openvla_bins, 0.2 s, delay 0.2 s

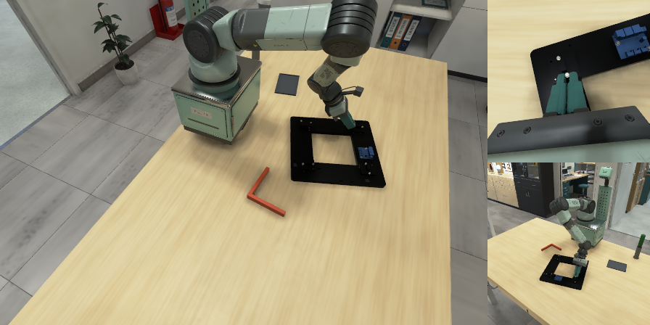R 403 -146 994, 63 59 50, -23 76 -61, 6. Camera 743, -1 -61 -79

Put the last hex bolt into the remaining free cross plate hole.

128 129 130 128 128 128 9
